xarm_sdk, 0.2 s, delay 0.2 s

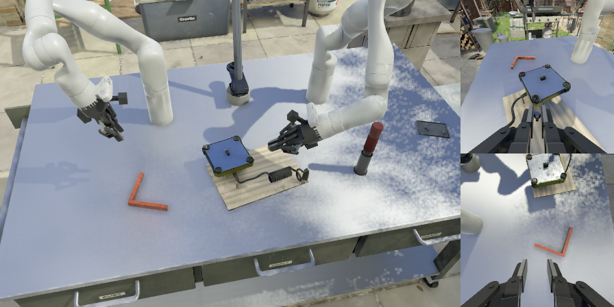R 360 -457 241, -1 35 -94, 100 0 -1, 31. L 449 23 175, -21 -81 -54, -97 26 -1, 11. Camera 1248 -285 1064, -66 13 -74, 20 98 0
right.set_servo_cartesian([359.8, -456.7, 240.6, -179.6, -20.2, 90.1])
right.set_gripper_position(311)
left.set_servo_cartesian([448.6, 22.8, 174.9, -179.0, -57.2, -106.0])
left.set_gripper_position(105)

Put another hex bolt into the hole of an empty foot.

right.set_servo_cartesian([359.7, -456.8, 240.6, -179.6, -20.3, 90.1])
left.set_servo_cartesian([450.3, 16.3, 164.9, -178.4, -57.4, -106.4])
left.set_gripper_position(51)
